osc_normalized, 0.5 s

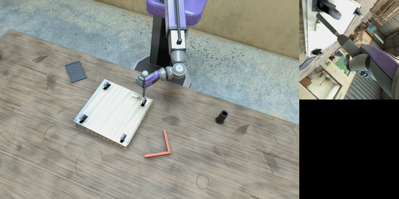R 626 7 202, -10 -99 -5, 98 -8 -20, 0, tips 35 65 102, 19 32 74, 6 29 74, -8 26 69, -20 27 70. Base. Camera 1275 283 1107, -51 -14 -85, -35 94 5

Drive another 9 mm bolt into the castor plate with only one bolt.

[-0.052, -0.060, 0.225, 0.010, -0.005, -0.027, 1.00, 0.000, 0.000, 0.000, 0.000, 0.000, 0.000, 0.000, 0.000, 0.000, 0.000, 0.000, 0.000, 0.000, 0.000, 0.000, 0.000, 0.000, 0.000]
